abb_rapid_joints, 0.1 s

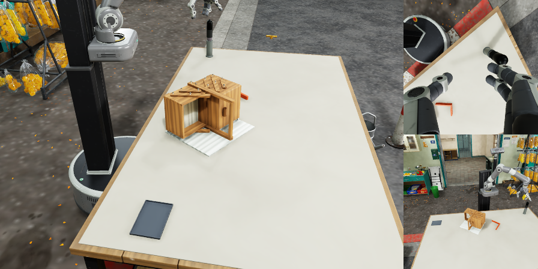R joints -18 28 29 90 -36 78 -11, 502 361 291, -1 0 -100, 78 63 -1, 75, tips 0 -54 176, 30 45 178, 0 45 178, -30 125 157. Torso joints 743. Base. Camera 486 -1762 855, 1 84 -55, 100 -1 0
MoveAbsJ [-17.9,27.7,28.6,90.3,-36.0,77.9,-11.2], vmax, fine, tool0;
g_MoveTo 75.2;
Set_thumb [0.0,-53.5,176.0];
Set_index [30.3,44.6,178.0];
Set_middle [0.0,45.0,178.3];
Set_ring [-30.3,124.9,156.6];
Set_torso [743.1];
Set_base [0.0,0.0,0.0];

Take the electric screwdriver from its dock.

MoveAbsJ [-21.4,29.3,25.4,87.4,-35.3,78.4,3.4], vmax, fine, tool0;
g_MoveTo 69.8;
Set_thumb [0.0,-48.6,175.5];
Set_index [30.3,39.1,177.5];
Set_middle [0.0,39.0,177.8];
Set_ring [-30.3,122.4,158.6];
